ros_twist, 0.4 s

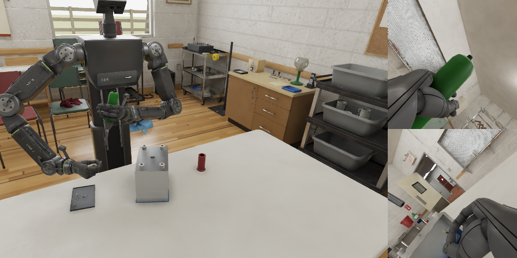R 386 -179 164, 0 100 0, 100 0 0, 0, tips 15 34 90, 16 45 91, 5 38 53, -9 36 47, -18 35 42. L 380 -157 420, -4 -93 36, -97 -5 -23, 0, tips 14 -45 102, 17 -65 105, 4 -38 104, -10 -50 102, -23 -51 91. Base. Camera 1340 -369 791, -74 51 -44, 54 84 5

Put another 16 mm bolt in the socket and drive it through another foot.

right_twist: {linear: {x: 0.001, y: 0.002, z: 0.001}, angular: {x: 0.04, y: -0.01, z: 0.00}}
right_gripper: {position: 0.000}
right_thumb: {thumb_x: 0.000, thumb_y: 0.000, thumb_z: 0.000}
right_index: {index_x: 0.000, index_y: 0.000, index_z: 0.000}
right_middle: {middle_x: 0.000, middle_y: 0.000, middle_z: 0.000}
right_ring: {ring_x: 0.000, ring_y: 0.000, ring_z: 0.000}
right_little: {little_x: 0.000, little_y: 0.000, little_z: 0.000}
left_twist: {linear: {x: -0.002, y: -0.003, z: -0.014}, angular: {x: 0.00, y: 0.00, z: 0.00}}
left_gripper: {position: 0.000}
left_thumb: {thumb_x: 0.000, thumb_y: 0.000, thumb_z: 0.000}
left_index: {index_x: 0.000, index_y: 0.000, index_z: 0.000}
left_middle: {middle_x: 0.000, middle_y: 0.000, middle_z: 0.000}
left_ring: {ring_x: 0.000, ring_y: 0.000, ring_z: 0.000}
left_little: {little_x: 0.000, little_y: 0.000, little_z: 0.000}
cmd_vel: {linear: {x: 0.000, y: 0.000}, angular: {z: 0.000}}
